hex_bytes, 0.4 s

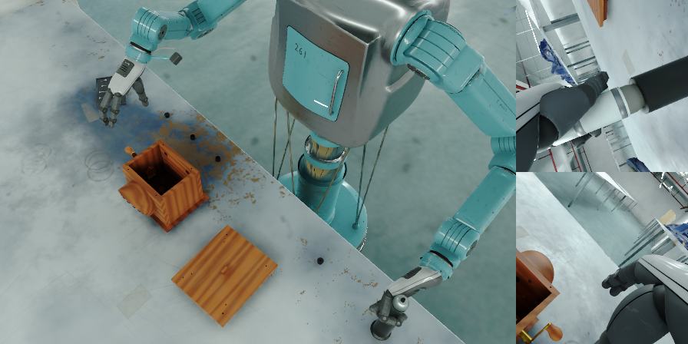R -326 805 781, -11 98 -14, -60 -18 -78, 96, tips 15 -12 123, 21 106 124, 4 106 125. L 300 897 259, -6 43 -90, 100 4 -4, 0, tips 63 -96 79, 22 -55 93, 5 -52 85. Base. Camera 1042, 1 80 59, 100 -1 0

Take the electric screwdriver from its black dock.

8008008008008008000008008008008008008008008008007FD7B581E800800800FFF8008008007FE8277E68018267E4800800800
